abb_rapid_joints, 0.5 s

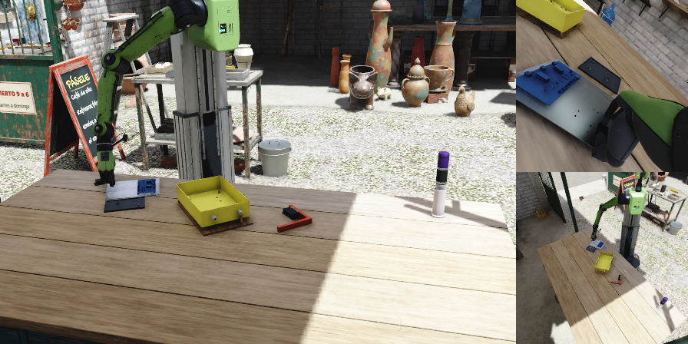R joints -47 44 61 9 67, 63 -549 776, -10 5 -99, 88 -46 -11, 8, tips 18 31 107, 19 61 108, 7 45 63, -10 43 56. Torso joints 876. Base. Camera 2016 -1245 1590, -75 55 -37, 60 80 -3
MoveAbsJ [-47.3,44.4,60.6,8.8,66.7], vmax, fine, tool0;
g_MoveTo 7.6;
Set_thumb [18.0,30.7,106.8];
Set_index [18.7,61.4,108.3];
Set_middle [6.6,45.2,62.5];
Set_ring [-10.0,43.4,55.5];
Set_torso [876.4];
Set_base [0.0,0.0,0.0];

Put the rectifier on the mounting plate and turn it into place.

MoveAbsJ [-47.9,45.6,65.7,0.2,73.1], vmax, fine, tool0;
g_MoveTo 0.0;
Set_thumb [18.6,39.3,102.9];
Set_index [20.1,51.6,103.4];
Set_middle [6.6,45.2,62.4];
Set_ring [-10.0,43.5,55.5];
